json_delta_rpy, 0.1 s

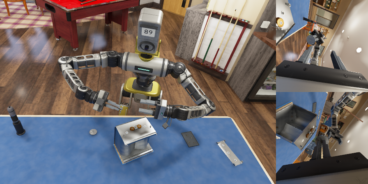R 421 -91 1039, 5 97 -23, -58 22 79, 7. L 428 37 1090, 0 -100 0, 10 0 99, 62. Base. Camera 1137 60 1759, -77 -6 -63, -16 98 11

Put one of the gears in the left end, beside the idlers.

{"right": {"position": {"x": -8.3, "y": 15.8, "z": 12.4}, "rotation": {"roll": 2.8, "pitch": -2.1, "yaw": 0.8}, "grip": 0.00}, "left": {"position": {"x": -0.2, "y": -0.1, "z": 0.3}}}
